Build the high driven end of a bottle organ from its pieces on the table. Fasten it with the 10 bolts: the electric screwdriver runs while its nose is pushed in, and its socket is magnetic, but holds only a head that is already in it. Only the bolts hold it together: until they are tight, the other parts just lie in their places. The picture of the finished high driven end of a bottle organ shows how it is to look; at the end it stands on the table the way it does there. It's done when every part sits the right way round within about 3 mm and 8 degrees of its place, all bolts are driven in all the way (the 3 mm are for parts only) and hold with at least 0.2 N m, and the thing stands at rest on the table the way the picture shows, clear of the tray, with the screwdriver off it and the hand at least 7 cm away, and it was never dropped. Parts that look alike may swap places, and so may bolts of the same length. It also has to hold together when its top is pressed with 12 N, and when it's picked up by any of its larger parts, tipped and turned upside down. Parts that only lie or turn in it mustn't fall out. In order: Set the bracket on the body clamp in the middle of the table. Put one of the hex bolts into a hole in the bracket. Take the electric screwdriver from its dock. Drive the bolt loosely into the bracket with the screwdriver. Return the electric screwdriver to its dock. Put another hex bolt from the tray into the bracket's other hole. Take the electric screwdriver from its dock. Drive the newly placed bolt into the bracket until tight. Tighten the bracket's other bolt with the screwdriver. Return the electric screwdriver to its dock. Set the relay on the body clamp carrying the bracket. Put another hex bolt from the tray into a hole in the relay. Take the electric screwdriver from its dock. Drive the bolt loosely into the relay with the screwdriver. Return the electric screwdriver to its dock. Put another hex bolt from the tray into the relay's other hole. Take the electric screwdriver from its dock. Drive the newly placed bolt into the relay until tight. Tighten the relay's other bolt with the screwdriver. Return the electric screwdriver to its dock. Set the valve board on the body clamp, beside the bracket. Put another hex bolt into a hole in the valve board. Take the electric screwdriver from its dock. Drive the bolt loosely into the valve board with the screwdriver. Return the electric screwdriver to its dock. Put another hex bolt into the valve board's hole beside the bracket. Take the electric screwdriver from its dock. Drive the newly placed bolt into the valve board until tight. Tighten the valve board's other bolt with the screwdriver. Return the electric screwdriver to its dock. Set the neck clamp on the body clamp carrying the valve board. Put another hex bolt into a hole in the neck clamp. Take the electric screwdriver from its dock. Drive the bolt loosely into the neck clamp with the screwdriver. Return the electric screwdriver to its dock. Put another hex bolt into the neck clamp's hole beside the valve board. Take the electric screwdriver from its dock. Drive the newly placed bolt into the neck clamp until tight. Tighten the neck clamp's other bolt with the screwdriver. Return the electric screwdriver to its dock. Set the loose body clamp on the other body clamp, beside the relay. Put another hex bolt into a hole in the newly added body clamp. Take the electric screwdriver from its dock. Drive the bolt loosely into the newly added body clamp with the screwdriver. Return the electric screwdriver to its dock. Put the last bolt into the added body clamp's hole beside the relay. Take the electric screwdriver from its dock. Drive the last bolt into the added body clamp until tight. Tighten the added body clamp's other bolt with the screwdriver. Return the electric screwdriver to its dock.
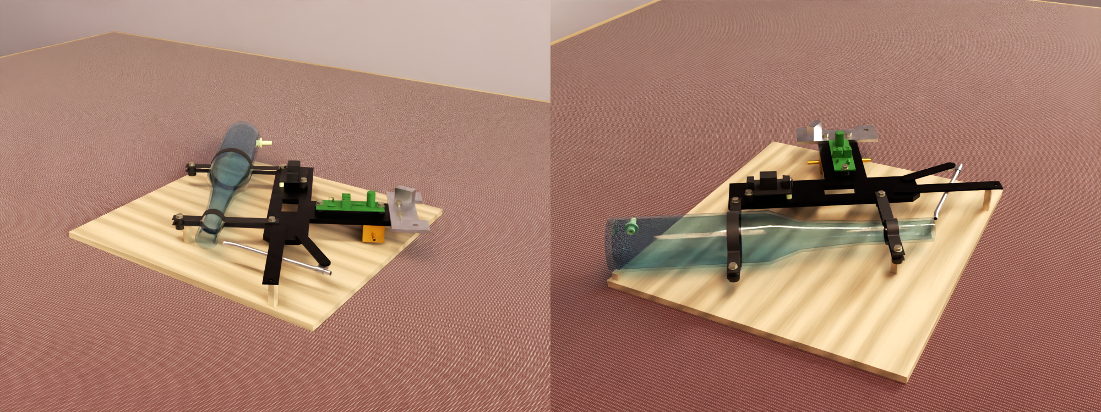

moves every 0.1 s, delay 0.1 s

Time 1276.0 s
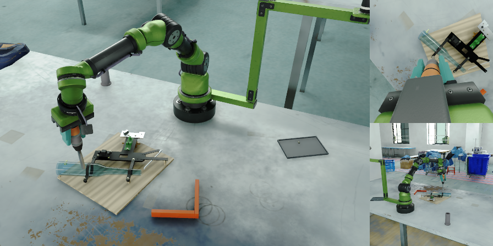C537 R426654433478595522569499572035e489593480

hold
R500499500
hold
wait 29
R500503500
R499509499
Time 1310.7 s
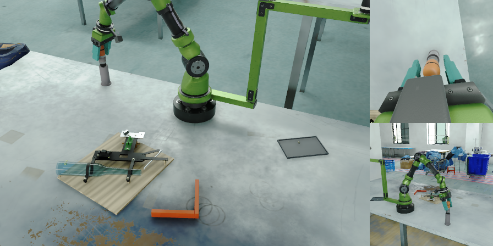C537 R411663587472595514547501588056e476575531

R510464495
R508461496500500500486
R504457498e520493499
R500455498500500499484
R493468483501497498500
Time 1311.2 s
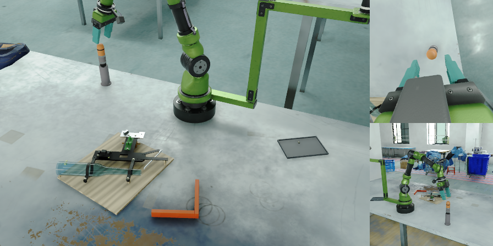C537 R415645585472595514547501588062e489570530

R487486465501493498496
R483498451501491498500
R481502446501491497500
R483504446501491497500
R487504448500491498496
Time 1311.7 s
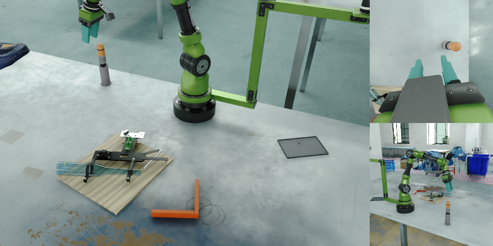C537 R407636564474596513535497594045e493569527

R491503448500491498500
R493502447501490498500
R494503447501490498500
R496504448500491498497
R500505448500491498500
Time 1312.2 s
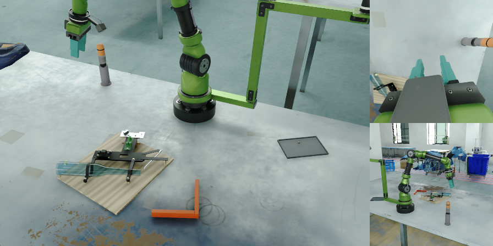C537 R404638538476596510520495598041e494570522

R503505447500491498500
R507505447500490497500
R510505449500490498496
R513505449501491498500
R515505449501491498500
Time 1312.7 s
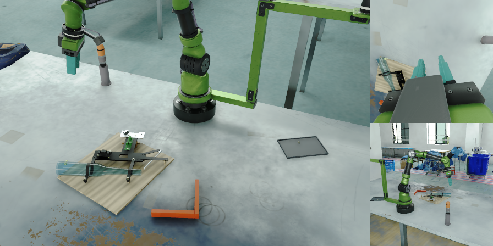C537 R408641508478597507501493600034e495570517

R518505450500491498500
R520504452500491498497
R523504452500490498500
R525504452500490498500
R528505454500491498500
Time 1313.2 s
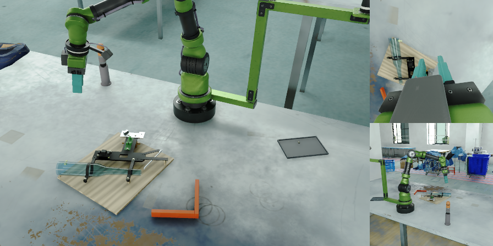C537 R419643481481598504483492598031e498571512

R530505455500491498497e509502490
R533505457500490498500
R535504458500490499500
R538506461499491499500
R539509464499491498496
